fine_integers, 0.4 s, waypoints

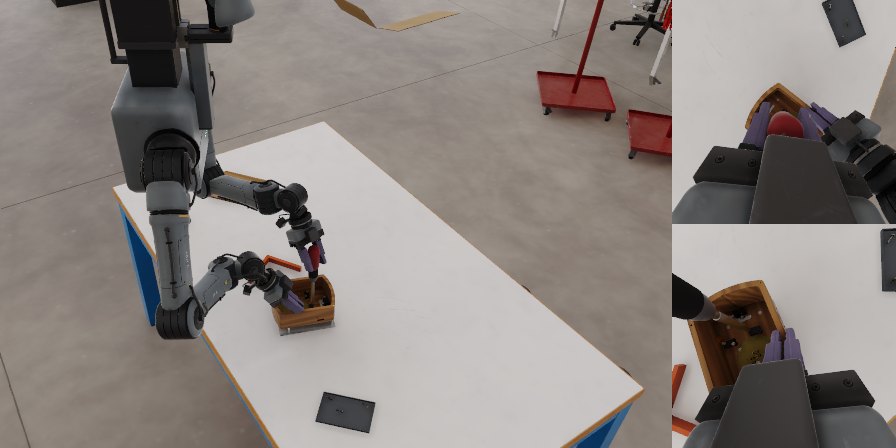R 335 -177 869, 63 -6 -77, -8 -100 0, 8. L 388 -118 988, 30 -37 -88, -79 -61 -1, 39. Base. Camera 326 -1477 2277, 7 76 -64, 100 -7 3
33518,-17724,86887,29276,-1179,10428,763,38829,-11806,98848,25666,-12676,6553,3939,0,0,0

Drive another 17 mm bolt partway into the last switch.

33499,-17711,86596,29296,-1188,10372,882,38693,-11717,98863,25677,-12686,6525,31,3,1,0
